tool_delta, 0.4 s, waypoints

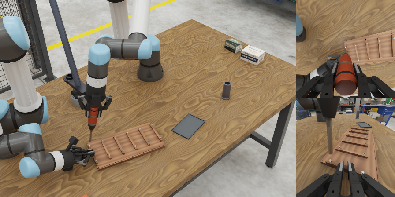R -278 1099 1004, 65 43 63, 70 0 -71, 10. L -243 922 1062, -19 98 -4, 96 20 18, 38. Camera 1140, -2 63 78, 100 2 0

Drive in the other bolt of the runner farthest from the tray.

R497499502501499501501 L501499503500500500462
